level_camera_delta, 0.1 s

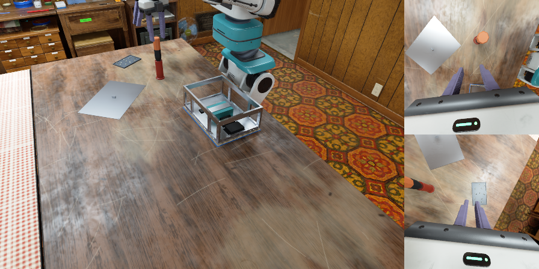R -358 523 1563, -28 95 -13, -72 -11 69, 20. L -208 494 1285, 0 100 0, 73 0 68, 50. Base. Camera 1522, 0 65 76, 100 0 0

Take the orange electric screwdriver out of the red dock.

R500500500500500500500 L488504545500487500497 B500500500
